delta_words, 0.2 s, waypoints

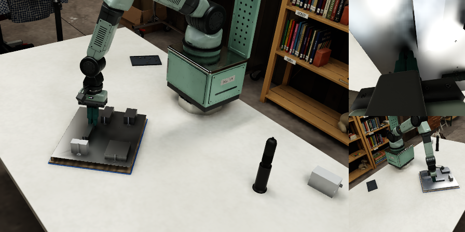R -240 881 1211, -2 99 -14, 99 0 -12, 6. Camera 1687, 4 57 82, 100 -7 0

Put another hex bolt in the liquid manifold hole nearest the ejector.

R down 1 close 2
